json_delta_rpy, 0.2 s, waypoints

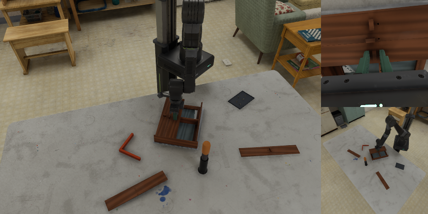R 271 -386 77, 0 0 -100, -52 85 0, 22. Base. Camera 926 -1146 1172, -50 49 -71, 72 69 -3

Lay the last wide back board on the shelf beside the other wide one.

{"arm": {"position": {"x": -0.2, "y": -0.1, "z": 5.8}, "rotation": {"roll": -0.1, "pitch": 0.0, "yaw": 0.0}}, "base": {"forward": 0.0, "left": 0.1, "turn_left": 0.0}}
